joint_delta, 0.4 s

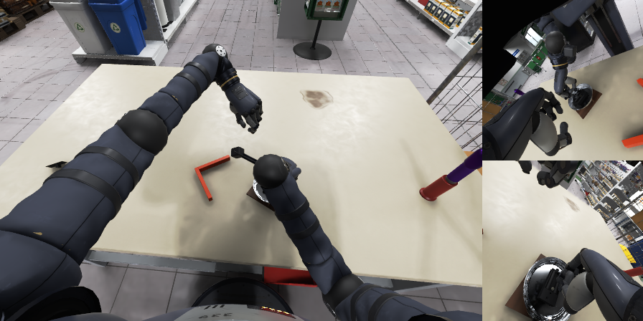R joints 15 0 -37 114 -27 -109 56, 465 -84 808, -1 0 -100, 85 -52 0, 0, tips 21 44 80, 17 48 125, 6 43 74, -10 40 66, -22 39 59. L joints 74 1 -50 30 97 -107 -110, 583 13 912, -7 -24 -97, 75 63 -21, 8, tips 17 -30 106, 18 -64 108, 6 -43 74, -10 -40 66, -21 -39 59. Torso joints 655. Base. Camera 125 5 1358, 60 4 -80, 7 -100 0

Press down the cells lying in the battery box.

R487507500499500516508500t500500500i500500501m500500500r500500500l500500500 L500500500499500500500501t500500500i500500500m500500500r500500499l500500499 B500500500
